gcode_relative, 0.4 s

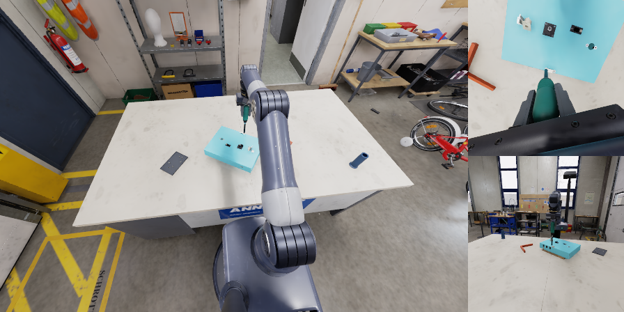R 714 7 228, -1 0 -100, -1 100 0, 31. Base. Head -6 54. Camera 15 146 801, 58 -6 -81, -10 -99 0

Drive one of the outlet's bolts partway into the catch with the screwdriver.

G91 G1 X-0.8 Y0.4 Z-3.8 A0.0 B0.0 C0.0 S1.1
